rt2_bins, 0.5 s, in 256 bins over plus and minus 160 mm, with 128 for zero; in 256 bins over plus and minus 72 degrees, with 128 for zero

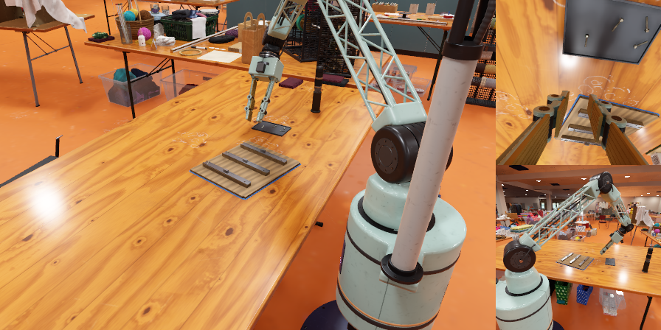R 658 -420 86, -4 59 -81, -100 1 6, 36. Base. Camera -7 943 728, 39 -77 -50, -89 -46 1

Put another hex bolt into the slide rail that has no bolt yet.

0 124 63 110 155 123 130 203 128 128 128
